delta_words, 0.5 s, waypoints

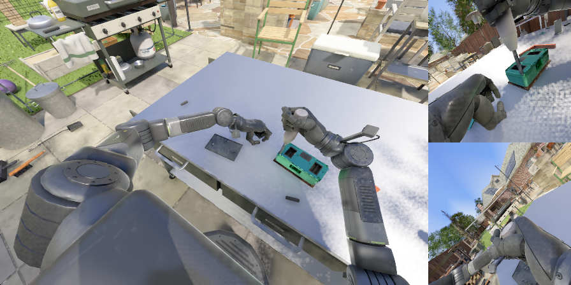R 180 341 351, -99 -5 9, 10 -17 98, 0, tips 36 63 103, 20 35 73, 6 33 73, -9 28 70, -21 27 69. L 185 553 417, 37 91 -17, -91 33 -25, 1, tips 18 -35 106, 18 -59 108, 6 -43 74, -10 -40 66, -21 -39 59. Base. Head 36 50. Camera 588, -3 79 61, 100 4 0

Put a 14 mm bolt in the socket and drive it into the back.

R right 2 up 1 near 1 tipaway 0t498511493i501509478m499508480r499512480l498513476 L right 0 open 1t500500500i500500500m500500500r500500500l500500499 B500500500 E499500
